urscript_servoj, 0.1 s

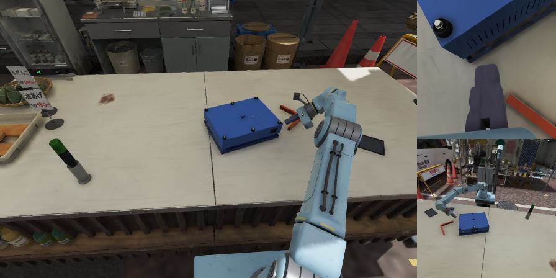R joints 32 74 5 35 0 117 21, 690 -221 71, 6 76 -65, 100 -8 -1, 0. Torso joints 443. Base. Camera 20 180 671, 69 -4 -72, -6 -100 0
servoj([0.5582, 1.2990, 0.0818, 0.6068, 0.0085, 2.0362, 0.3628])
rq_move(255)
set_torso([0.443])
set_base([0.000, 0.000, 0.0000])

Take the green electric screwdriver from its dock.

servoj([0.5574, 1.2893, 0.0828, 0.6507, 0.0297, 1.9929, 0.3664])
set_base([0.000, 0.000, -0.0004])
